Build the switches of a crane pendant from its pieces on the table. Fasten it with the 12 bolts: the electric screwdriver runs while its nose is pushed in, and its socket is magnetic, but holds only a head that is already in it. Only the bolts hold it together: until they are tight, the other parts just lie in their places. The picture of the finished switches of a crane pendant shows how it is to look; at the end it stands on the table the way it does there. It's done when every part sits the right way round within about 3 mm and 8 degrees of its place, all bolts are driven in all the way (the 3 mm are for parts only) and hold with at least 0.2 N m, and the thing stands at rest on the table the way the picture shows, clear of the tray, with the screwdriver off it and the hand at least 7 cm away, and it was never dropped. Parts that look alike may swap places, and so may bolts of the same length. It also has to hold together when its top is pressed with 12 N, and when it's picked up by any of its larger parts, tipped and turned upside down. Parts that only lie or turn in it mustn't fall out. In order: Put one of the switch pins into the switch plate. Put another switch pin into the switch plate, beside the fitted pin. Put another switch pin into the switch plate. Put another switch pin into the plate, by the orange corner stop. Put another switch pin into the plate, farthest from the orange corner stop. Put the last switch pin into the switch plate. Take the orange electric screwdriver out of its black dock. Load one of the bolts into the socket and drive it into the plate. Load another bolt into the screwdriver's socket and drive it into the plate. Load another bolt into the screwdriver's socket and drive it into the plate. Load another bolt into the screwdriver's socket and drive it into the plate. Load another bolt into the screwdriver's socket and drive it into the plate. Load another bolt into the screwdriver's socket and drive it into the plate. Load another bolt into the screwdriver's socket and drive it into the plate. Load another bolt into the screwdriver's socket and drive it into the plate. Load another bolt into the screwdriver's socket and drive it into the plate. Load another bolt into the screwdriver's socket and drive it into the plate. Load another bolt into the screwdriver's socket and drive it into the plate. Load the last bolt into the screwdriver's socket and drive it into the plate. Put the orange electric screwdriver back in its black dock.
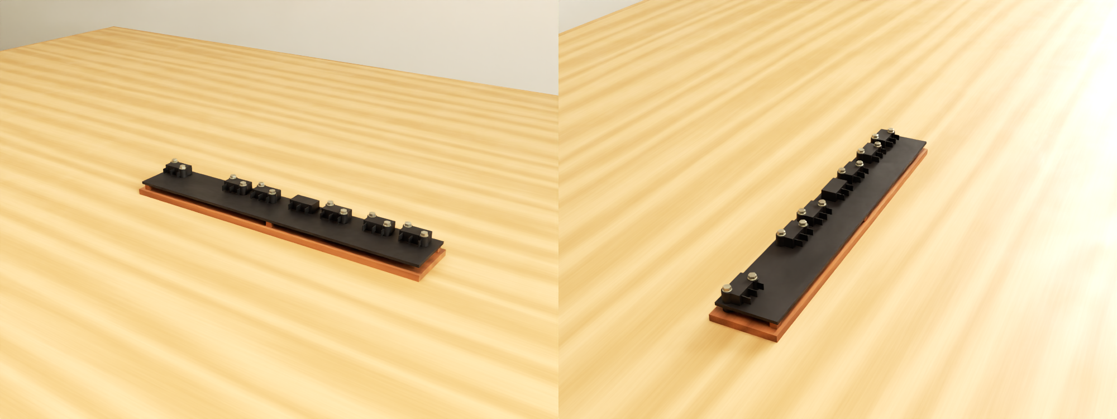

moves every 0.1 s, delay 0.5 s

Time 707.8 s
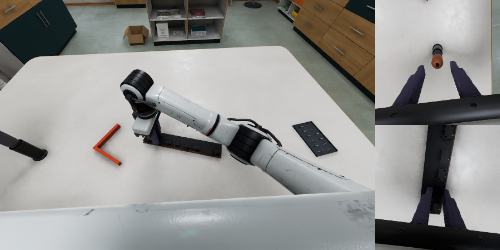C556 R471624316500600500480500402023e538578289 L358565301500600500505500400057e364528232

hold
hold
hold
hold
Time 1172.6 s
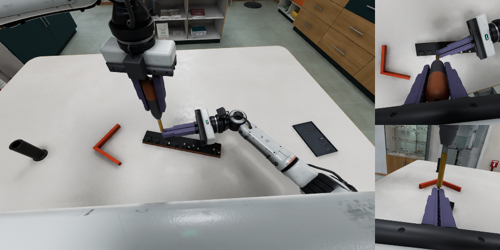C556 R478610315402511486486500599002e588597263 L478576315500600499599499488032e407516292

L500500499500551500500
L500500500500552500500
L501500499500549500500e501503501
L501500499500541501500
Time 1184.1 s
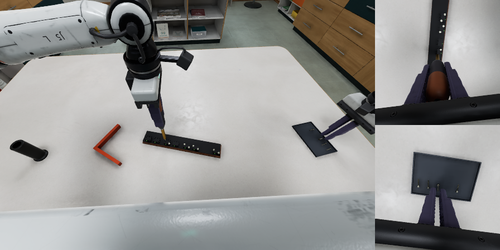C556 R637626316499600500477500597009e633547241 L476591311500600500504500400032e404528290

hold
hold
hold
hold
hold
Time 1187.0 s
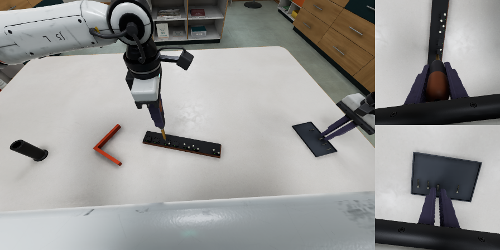C556 R637627316500600500477500597009e633548241 L476591311500600500504500400032e404528290

hold
hold
hold
hold
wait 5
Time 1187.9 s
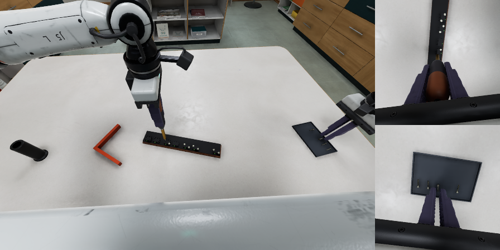C556 R637627316500600500477500597009e633548241 L476591311500600500504500400032e404528290

hold
hold
hold
hold
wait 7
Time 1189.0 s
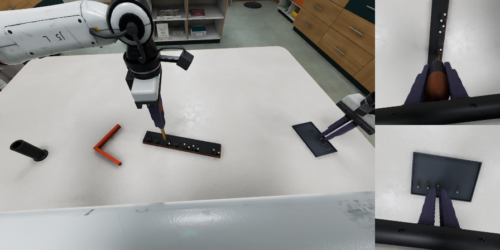C556 R637627316500600500477500597009e633548241 L476591311500600500504500400032e404528290

hold
hold
hold
hold
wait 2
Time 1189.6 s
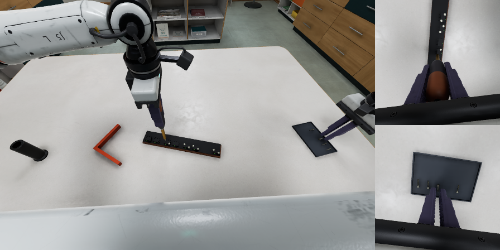C556 R637627316500600500477500597009e633548241 L476591311500600500504500400032e404528290

hold
hold
hold
hold
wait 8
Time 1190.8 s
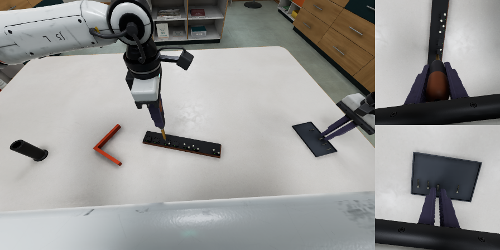C556 R637627316500600500477500597009e633548241 L476591311500600500504500400032e404528290

hold
hold
hold
hold
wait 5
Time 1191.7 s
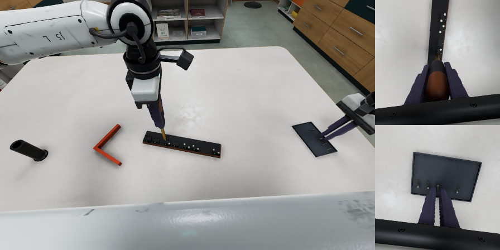C556 R637627316500600500477500597009e633548241 L476591311500600500504500400032e404528290

hold
hold
hold
hold
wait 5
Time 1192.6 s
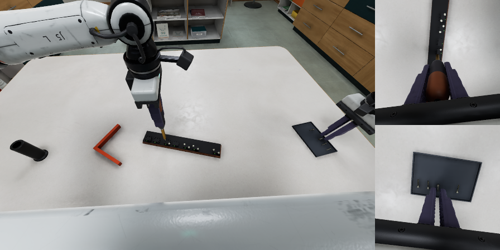C556 R637627316500600500477500597009e633548241 L476591311500600500504500400032e404528290

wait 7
L499500500
hold
L499501500
hold
L500500500
L500500499
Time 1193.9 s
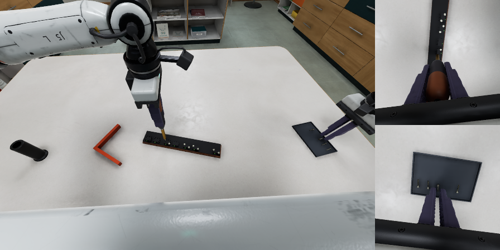C556 R637627316500600500477500597009e633548241 L476591311500600500504500400032e404528290

hold
L500500500
hold
hold
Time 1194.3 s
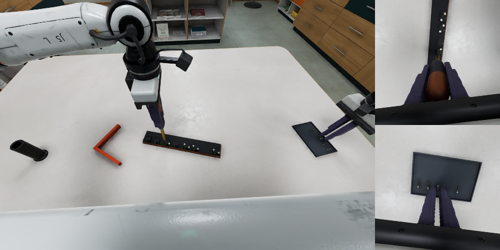C556 R637627316500600500477500597009e633548241 L475592311500600500504500400032e404529290

L500499500
hold
hold
L500500500
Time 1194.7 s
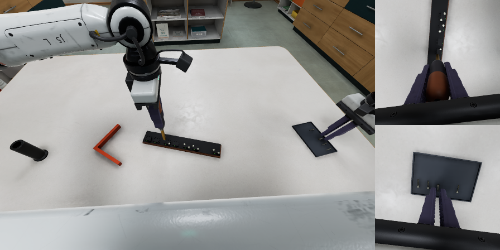C556 R637627316500600500477500597009e633548241 L475592311500600500504500400032e404529290

hold
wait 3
L500500500
hold
L500500500
